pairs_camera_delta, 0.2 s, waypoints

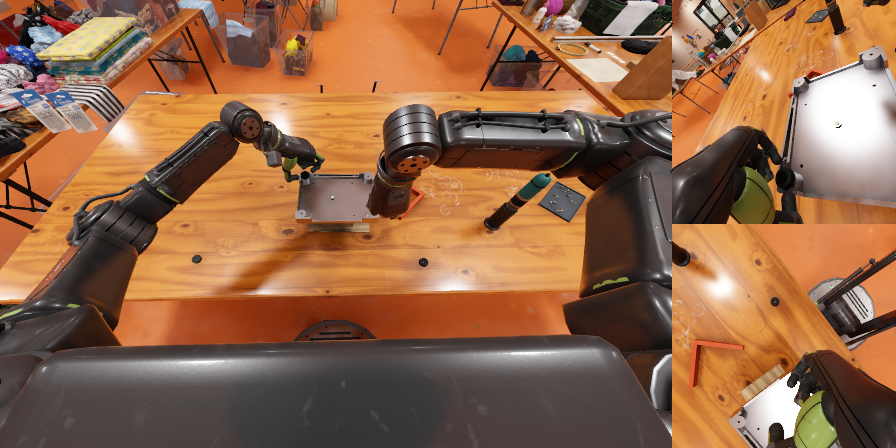R 106 -80 503, -14 -33 93, 23 91 36, 29, tips 16 15 109, 16 74 108, 6 43 75, -10 40 66, -21 39 59. L -87 -134 631, 1 52 85, -86 44 -27, 22, tips 17 -21 106, 17 -73 107, 7 -44 74, -10 -41 65, -21 -39 60. Base. Head -1 58. Camera 603, 0 -52 -85

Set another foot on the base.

R: position x=+0 y=+0 z=+0 grip=-6 thumb thumb_x=-1 thumb_y=+3 thumb_z=+2 index index_x=+1 index_y=-6 index_z=-1 middle middle_x=+0 middle_y=+0 middle_z=-2 ring ring_x=+0 ring_y=+0 ring_z=-1 little little_x=+0 little_y=+0 little_z=-1 | L: grip=-1 thumb thumb_x=+0 thumb_y=+0 thumb_z=+0 index index_x=+0 index_y=+0 index_z=+0 middle middle_x=+0 middle_y=+1 middle_z=+0 ring ring_x=+0 ring_y=+0 ring_z=-1 little little_x=+0 little_y=+0 little_z=+0 | base forward=+0 left=+0 turn_left=+0.0
